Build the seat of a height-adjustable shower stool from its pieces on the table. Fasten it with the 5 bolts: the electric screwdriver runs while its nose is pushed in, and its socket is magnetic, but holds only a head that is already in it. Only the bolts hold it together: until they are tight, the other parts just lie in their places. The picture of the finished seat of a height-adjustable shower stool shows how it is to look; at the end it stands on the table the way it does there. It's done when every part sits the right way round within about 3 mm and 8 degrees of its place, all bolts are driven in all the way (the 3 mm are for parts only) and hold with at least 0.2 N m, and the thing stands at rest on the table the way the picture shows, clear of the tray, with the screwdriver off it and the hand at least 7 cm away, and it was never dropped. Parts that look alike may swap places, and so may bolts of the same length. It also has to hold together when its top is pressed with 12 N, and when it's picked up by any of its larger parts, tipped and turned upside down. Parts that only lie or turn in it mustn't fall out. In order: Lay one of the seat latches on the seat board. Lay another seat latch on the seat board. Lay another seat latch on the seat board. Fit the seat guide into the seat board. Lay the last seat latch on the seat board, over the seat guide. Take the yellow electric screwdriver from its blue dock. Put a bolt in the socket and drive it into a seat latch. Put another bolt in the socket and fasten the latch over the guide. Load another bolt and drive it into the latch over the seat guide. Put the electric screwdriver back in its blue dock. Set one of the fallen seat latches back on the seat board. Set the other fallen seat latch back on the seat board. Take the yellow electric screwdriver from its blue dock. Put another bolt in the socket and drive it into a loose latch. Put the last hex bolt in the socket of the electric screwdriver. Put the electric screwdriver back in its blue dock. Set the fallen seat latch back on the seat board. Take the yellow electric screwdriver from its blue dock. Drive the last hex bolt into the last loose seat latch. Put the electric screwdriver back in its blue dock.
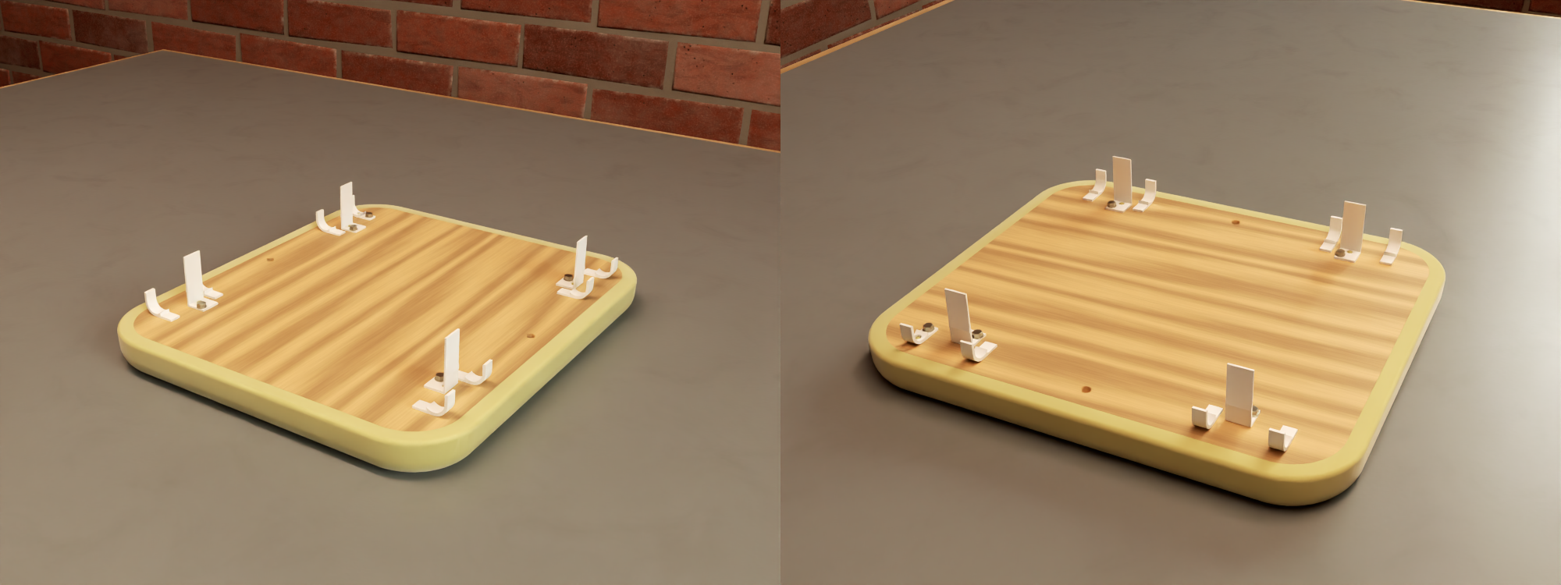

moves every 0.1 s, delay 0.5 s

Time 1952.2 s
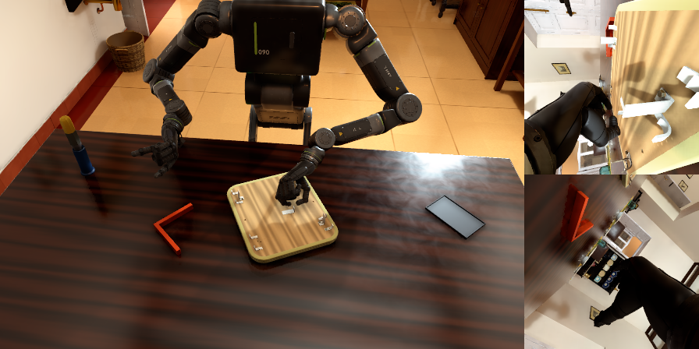C542 R414694472428501430570508429071t515488623i516605623m506543574r490540566l479539560e401688593 L523722456508563423596515522005t518468607i518438608m506456574r490460566l479461559e613685527

hold
hold
hold
L502500498
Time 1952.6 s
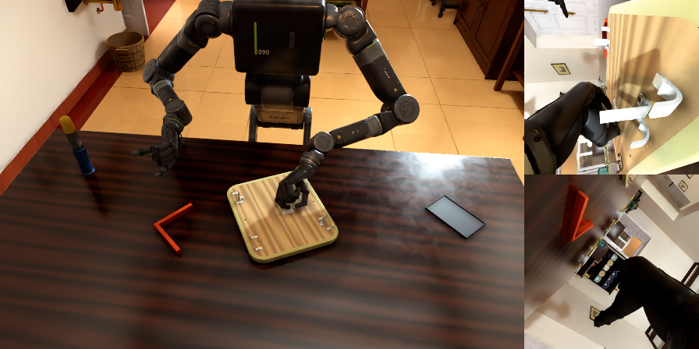C542 R414694472428501430570508429071t515488623i516605623m506543574r490540566l479539560e401688593 L523725456508563423596515522005t518468607i518438608m506456574r490460566l479461559e612687529

L502499497
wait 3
Lt500495500i501505500
hold
Li501505500
Li500505500
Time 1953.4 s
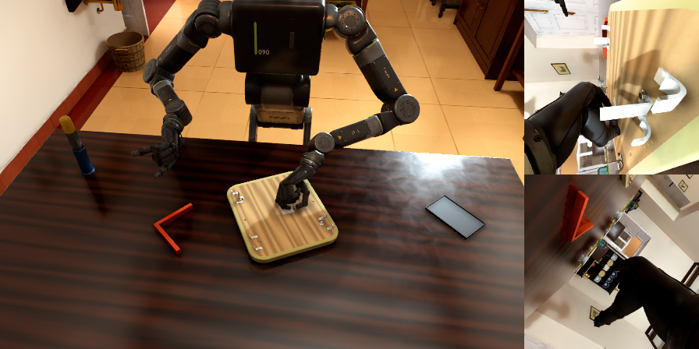C542 R414694472428501430570508429071t515488623i516605623m506543574r490540566l479539560e401688593 L523725455508563423596515522005t518468607i518438608m506456574r490460566l479461559e612687528

Li500505500
Lt500499500i501505500
Lt500498500
Lt500496500i500501500
Lt500498498i500502498
